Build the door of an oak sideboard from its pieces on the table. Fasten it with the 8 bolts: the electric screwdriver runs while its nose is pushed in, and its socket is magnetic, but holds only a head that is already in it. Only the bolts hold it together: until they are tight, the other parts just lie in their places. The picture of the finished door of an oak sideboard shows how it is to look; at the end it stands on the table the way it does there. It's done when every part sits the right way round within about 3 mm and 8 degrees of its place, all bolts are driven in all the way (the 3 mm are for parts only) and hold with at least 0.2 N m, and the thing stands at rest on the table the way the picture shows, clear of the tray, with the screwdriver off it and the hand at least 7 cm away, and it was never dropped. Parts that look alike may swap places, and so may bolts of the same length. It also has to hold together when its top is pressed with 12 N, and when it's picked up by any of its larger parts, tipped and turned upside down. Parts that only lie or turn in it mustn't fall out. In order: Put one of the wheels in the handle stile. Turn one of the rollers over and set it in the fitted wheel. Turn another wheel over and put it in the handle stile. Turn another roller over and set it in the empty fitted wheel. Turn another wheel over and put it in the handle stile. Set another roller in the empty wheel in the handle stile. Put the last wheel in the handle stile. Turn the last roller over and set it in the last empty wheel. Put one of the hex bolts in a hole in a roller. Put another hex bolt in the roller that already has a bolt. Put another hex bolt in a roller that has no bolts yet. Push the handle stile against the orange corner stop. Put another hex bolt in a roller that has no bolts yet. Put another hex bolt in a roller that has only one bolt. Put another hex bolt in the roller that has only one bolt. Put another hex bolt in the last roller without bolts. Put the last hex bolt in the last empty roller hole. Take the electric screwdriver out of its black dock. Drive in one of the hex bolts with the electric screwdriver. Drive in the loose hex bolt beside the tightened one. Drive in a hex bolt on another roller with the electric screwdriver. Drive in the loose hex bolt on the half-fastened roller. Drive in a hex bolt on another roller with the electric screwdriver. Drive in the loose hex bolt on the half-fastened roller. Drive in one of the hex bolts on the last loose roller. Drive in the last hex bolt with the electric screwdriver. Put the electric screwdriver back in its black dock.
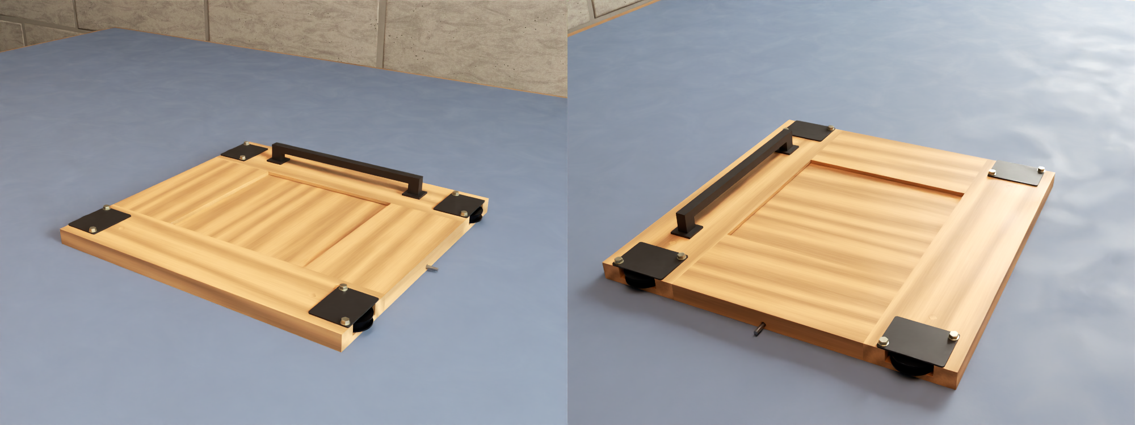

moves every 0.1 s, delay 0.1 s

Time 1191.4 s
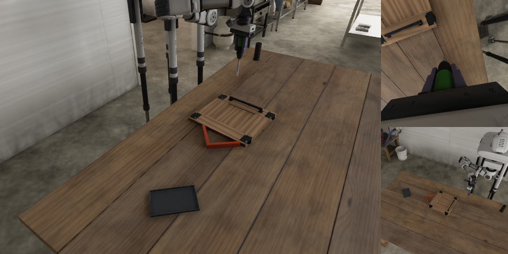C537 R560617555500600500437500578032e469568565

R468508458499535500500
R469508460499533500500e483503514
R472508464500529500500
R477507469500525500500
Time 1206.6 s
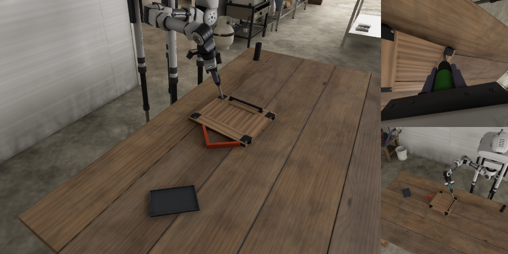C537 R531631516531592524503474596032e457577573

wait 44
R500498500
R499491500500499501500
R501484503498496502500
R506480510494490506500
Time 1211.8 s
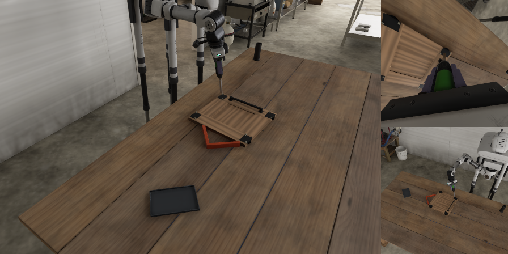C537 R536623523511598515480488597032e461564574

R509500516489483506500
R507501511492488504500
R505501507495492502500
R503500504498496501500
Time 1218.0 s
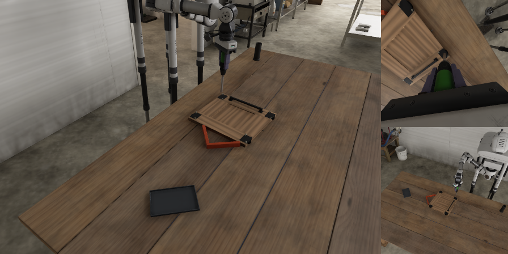C537 R540624530500600501457499590032e462562575

R507503511
R508507514
R507510511
R504509506
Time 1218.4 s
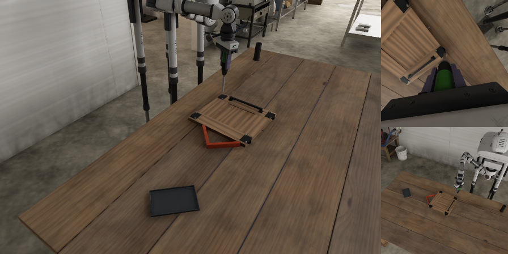C537 R543627534500600501457499590032e462562574

R502507503
R500504501
hold
hold
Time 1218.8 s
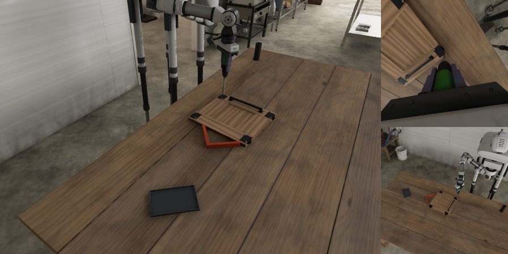C537 R543629535500600501457499590032e462563574

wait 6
R500500500
R500502500
R500503500
R500505500
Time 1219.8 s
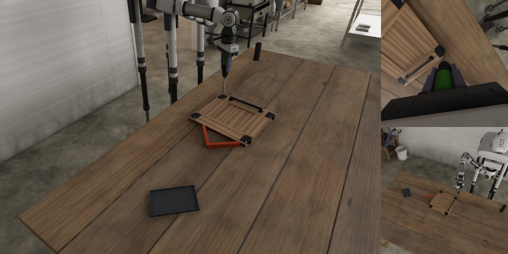C537 R543629535500600501457499590032e462563574

hold
hold
R500503501
R500504501
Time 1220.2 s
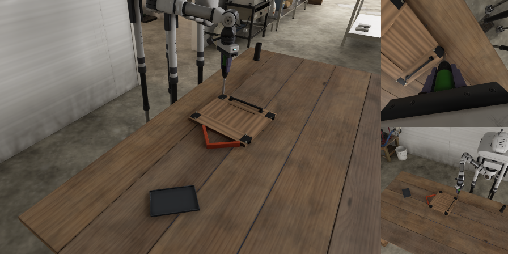C537 R543630535500600501457499590032e462563574

R500504500
R500503500500500500500
hold
R500504500
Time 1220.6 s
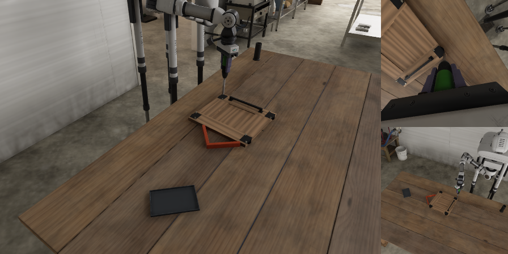C537 R543630535500600501457499590032e462563573

hold
hold
R500504500
hold
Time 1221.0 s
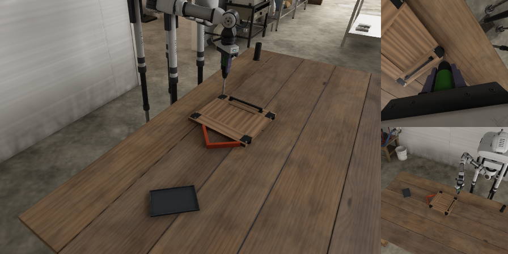C537 R543630535500600501457499590032e462563573

hold
hold
R500504500
hold
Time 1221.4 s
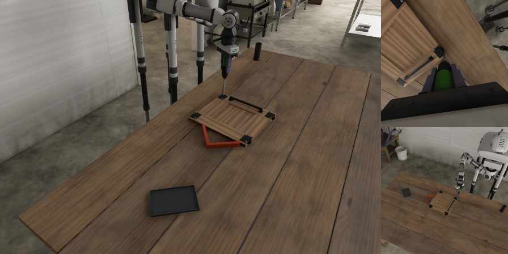C537 R543631535500600501457499590032e462563573

R500504500
R500504500
hold
R500504500
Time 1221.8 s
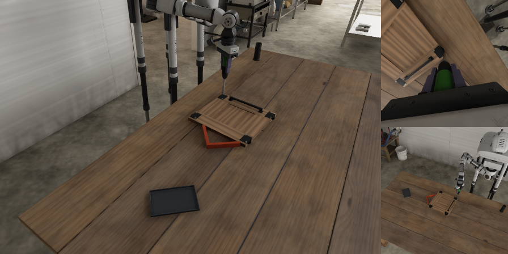C537 R543631535500600501457499590032e462563573

hold
R500504500
hold
R500505500
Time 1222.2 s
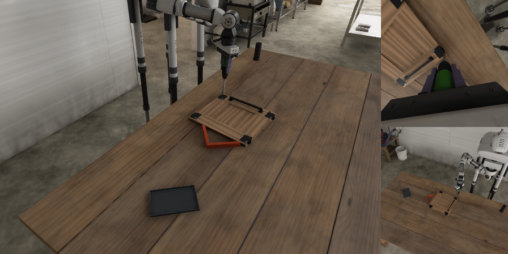C537 R543631535500600501457499590032e462563573

hold
R500504500
hold
hold
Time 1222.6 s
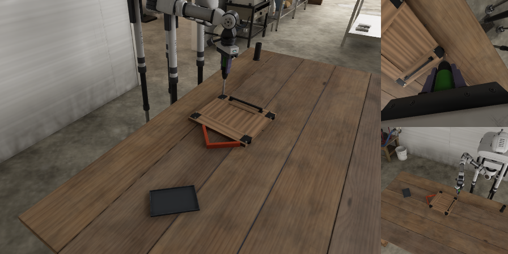C537 R543631535500600501457499590032e462563573

R500504500
hold
hold
hold
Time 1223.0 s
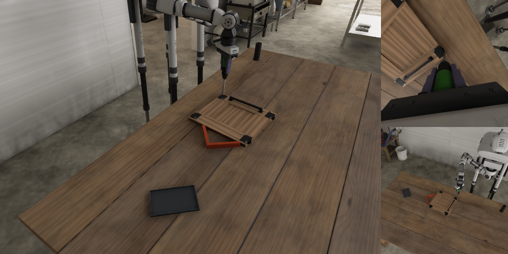C537 R543631535500600501456499590032e462563573

hold
Re505481505
hold
hold
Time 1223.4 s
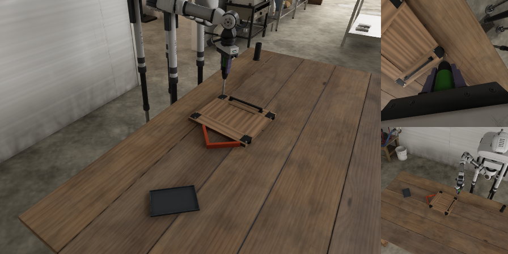C537 R543631535500600501457499590032e463558575

hold
hold
hold
hold
hold
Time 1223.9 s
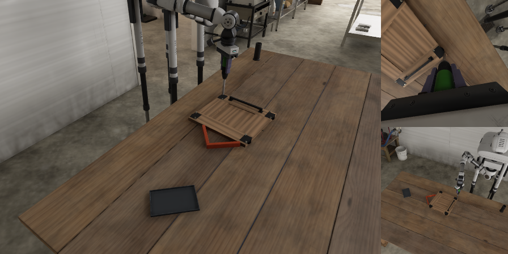C537 R543631535500600501457499590032e464558575

hold
R500503500
R500500500e498506499
R499498499501500499500
R498499497502500498500
R495500494505500496500
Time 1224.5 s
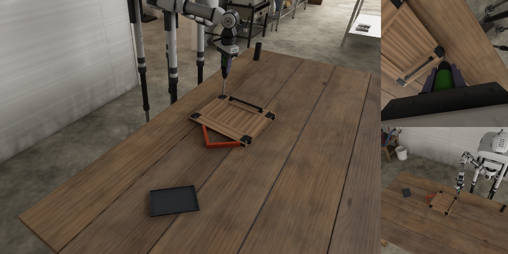C537 R543630535500600501457499590032e463560574

R492501490508500493500
R489502487511501490500
R488503485512501489500
R488504486511500489500
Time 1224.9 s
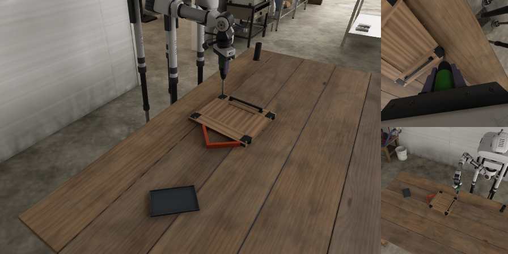C537 R540631531509599512457493590032e460566575

R490505488510500491500
R492504491508500493500
R495503493505500495500
R496501496503500497500
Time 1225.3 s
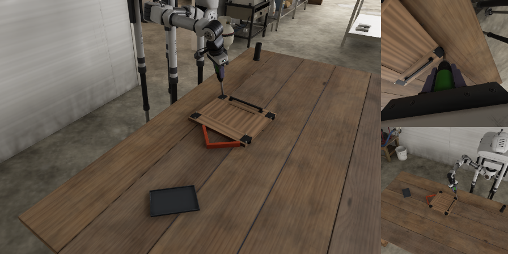C537 R536632526523593529455484588032e458576573

R498497498
R499494499
R500495500e499502500
hold
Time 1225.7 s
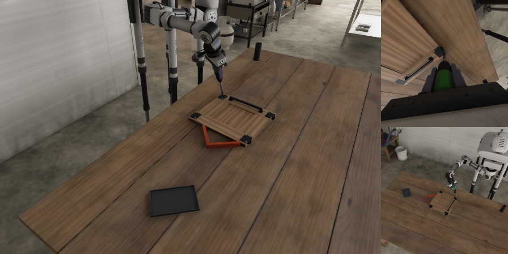C537 R535632525525592530455484588032e458576573

hold
hold
hold
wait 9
R499496499
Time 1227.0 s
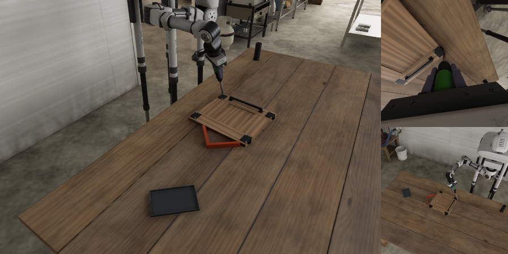C537 R535631525525592530455484588032e458577573

R498489498
R495482493498501501500
R487479483496504503500
R478479473494506505500
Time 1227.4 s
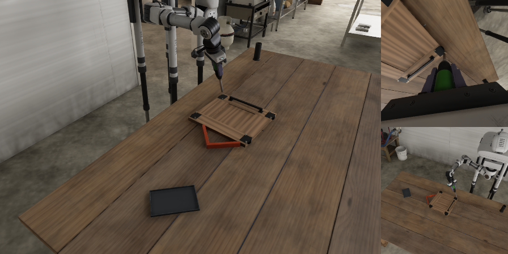C537 R533626522523593527457485589032e458573573

R472481466493507507500
R469486463491508509500
R468493461491509510500
R468500461491508510500
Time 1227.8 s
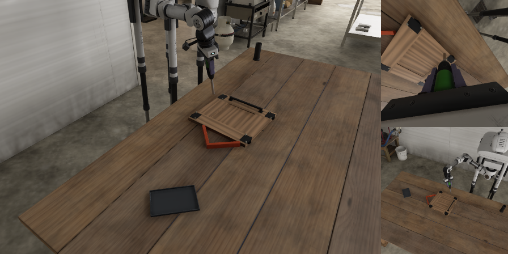C537 R520620507515598514469491595032e460567574

R470504462492507509500
R473506466492506508500
R478506471494505507500
R484505478495504506500
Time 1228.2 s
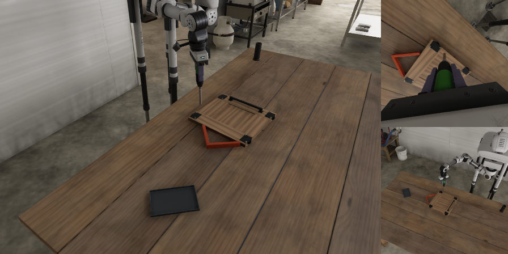C537 R509622493504600504478498597032e463565571

R489504485497503504500
R493502491498502502500
R497501495499501501500
hold
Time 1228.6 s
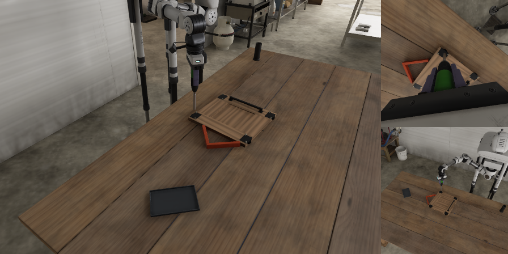C537 R506624489500600500481500598032e465565570

hold
hold
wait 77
R502501505
R506505512
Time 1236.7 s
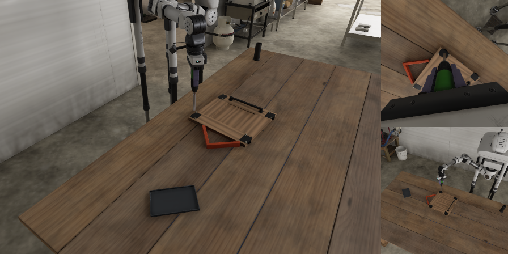C537 R506624489500600500481500598032e465565570

R507508514
R506509511
R503509505
R501507502
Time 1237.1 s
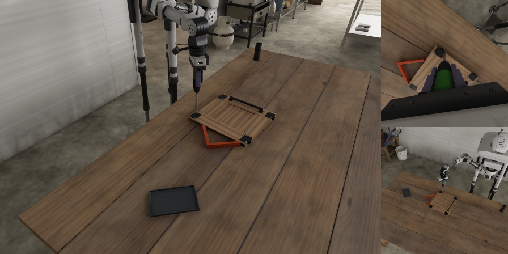C537 R508628494500600500481500598032e462566572

R500504500
hold
hold
hold
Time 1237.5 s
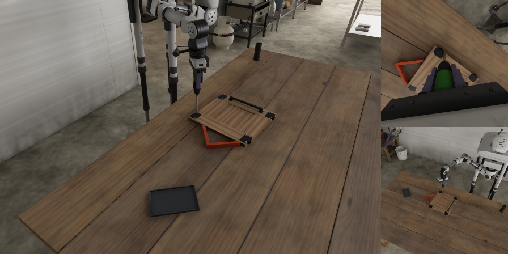C537 R508629494500600500481500598032e462566571

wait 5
R500500500
R500503500
R500505500
R500506500
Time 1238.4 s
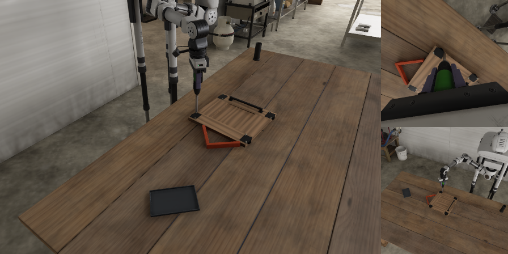C537 R508629494500600500481500598032e462567571

hold
hold
R500504500
R500505500
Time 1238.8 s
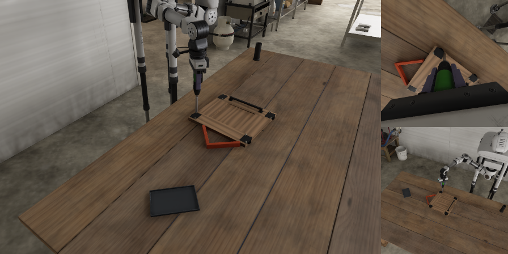C537 R508630494500600500481500598032e462567571

hold
hold
R500504500
R500505500
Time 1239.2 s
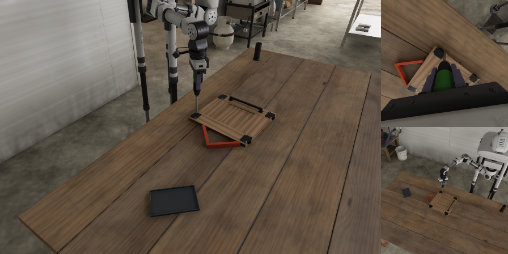C537 R508630494500600500481500598032e462567571

hold
R500505500
hold
R500505500
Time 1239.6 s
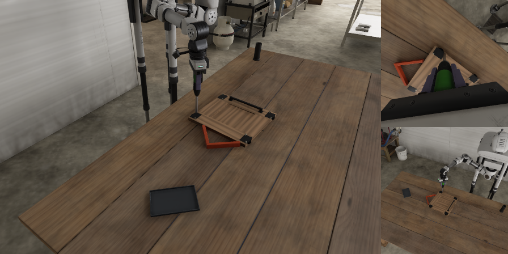C537 R508631494500600500481500598032e462567571

hold
R500505500
R500505500
hold
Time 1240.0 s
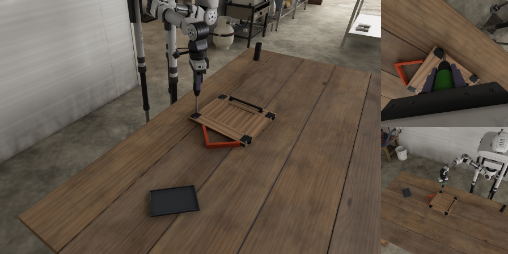C537 R508631494500600500481500598032e462567571

R500505500
R500506500
hold
R500505500
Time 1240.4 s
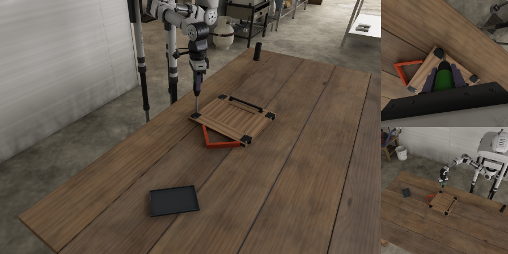C537 R508631494500600500481500598032e462567571

hold
R500505500
hold
hold
